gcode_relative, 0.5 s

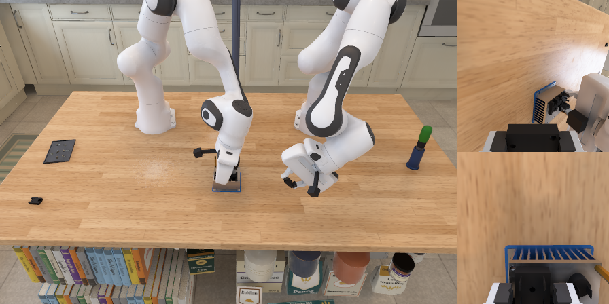R 450 -52 61, 0 -27 -96, -100 0 0, 33. L 558 181 126, 1 -75 -66, 6 -66 75, 38. Camera 1416 6 894, -79 -2 -61, -3 100 0

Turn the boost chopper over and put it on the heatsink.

T1 G91 G1 X4.3 Y-1.3 Z64.1 A15.7 B2.3 C-5.8 S40.1
T2 G91 G1 X-49.8 Y-86.1 Z52.9 A-30.5 B13.2 C1.8 S27.6
